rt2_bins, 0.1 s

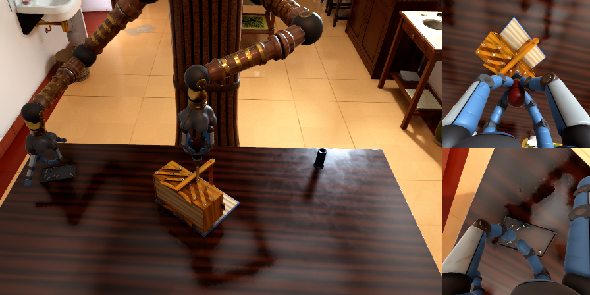R 508 -701 812, -1 -8 -100, 22 97 -8, 10, tips 0 -15 163, 144 0 159, 0 15 163, -146 0 158. L 712 -17 1095, 1 -3 -100, -78 63 -3, 28, tips 0 23 177, 22 0 177, 0 -24 178, -24 0 178. Base. Camera 1720 48 1982, -75 2 -66, 1 100 2

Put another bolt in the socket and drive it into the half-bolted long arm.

0 128 128 128 128 128 128 242 128 128 128 128 128 128 128 128 128 128 128 128 128 128 128 128 128 128 239 128 128 128 128 128 128 128 128 128 128 128 128 128 128 128
